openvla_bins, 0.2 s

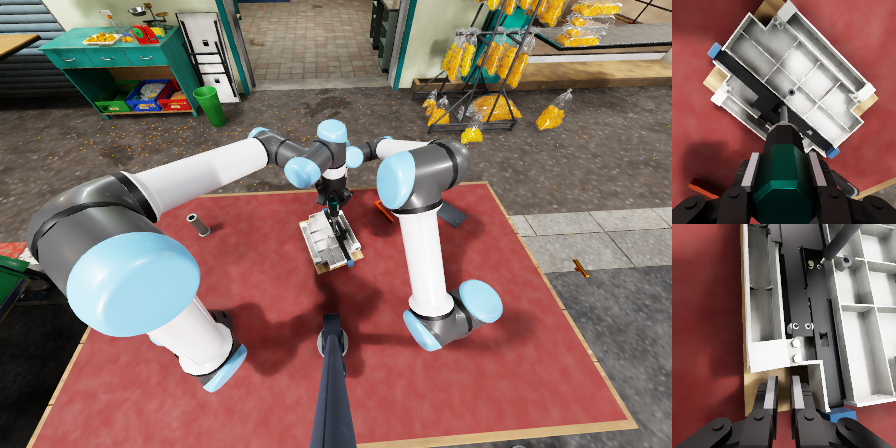R -3 -72 1035, -8 93 37, -92 8 -39, 9. L -7 -75 802, 1 58 82, -90 -36 26, 33. Camera 852, 0 -56 -83

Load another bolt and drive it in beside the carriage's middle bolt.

128 128 128 128 128 128 29 128 128 128 128 128 128 1
